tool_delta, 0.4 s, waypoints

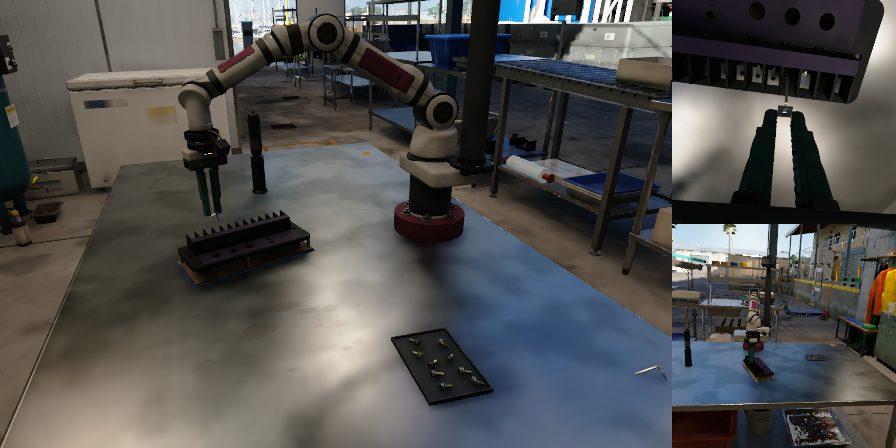R -279 373 957, 0 100 1, -81 1 -59, 13. Camera 480, -1 40 92, 100 2 0

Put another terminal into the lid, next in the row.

R495502523499499504498
